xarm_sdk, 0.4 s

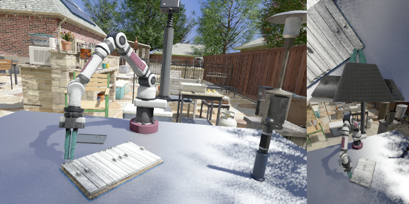R 448 -236 42, 34 3 -94, 15 -99 2, 6. Camera 1064 57 396, -98 -1 -21, -3 100 7
arm.set_servo_cartesian([447.5, -235.8, 42.0, 178.8, -19.7, 9.0])
arm.set_gripper_position(65)

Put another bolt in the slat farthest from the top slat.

arm.set_servo_cartesian([449.2, -234.3, 39.5, 178.8, -19.7, 9.1])
arm.set_gripper_position(0)
